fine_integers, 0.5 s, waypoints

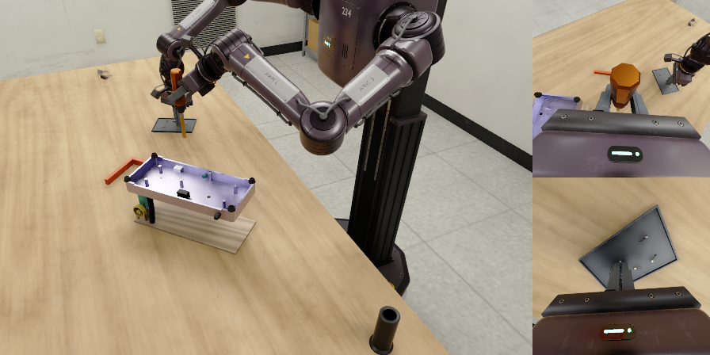R 493 -447 15, 0 0 -100, 58 -82 0, 2. L 550 -144 269, 55 -54 -64, -70 -71 0, 30. Base. Camera 757 924 782, -33 -73 -60, -91 41 0
49311,-44728,1537,-29926,-9475,-2,172,54953,-14375,26882,23950,-9770,11233,2990,0,0,0

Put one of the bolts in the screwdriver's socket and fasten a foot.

49597,-41539,5263,-29148,-9499,-2462,0,54927,-14372,26958,23946,-9772,11242,1992,0,3,-2
